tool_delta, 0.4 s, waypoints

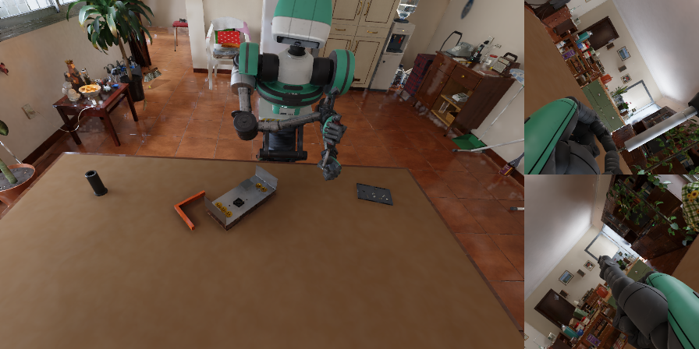R 324 412 666, 59 -9 -80, -81 -12 -58, 0, tips 67 94 80, 22 37 69, 5 32 58, -11 30 55, -28 36 68. L 281 608 709, -78 -22 -58, -60 3 80, 0, tips 18 -39 106, 19 -52 108, 7 -43 71, -10 -41 63, -21 -40 57. Base. Camera 1515, 5 68 74, 100 -7 0

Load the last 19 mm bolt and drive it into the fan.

R500500500500499500500t497502500i501501496m500503499r500502497l500501497 L501500500500500500501t500504500i499493500m500500502r500500501l500500501 B500500500
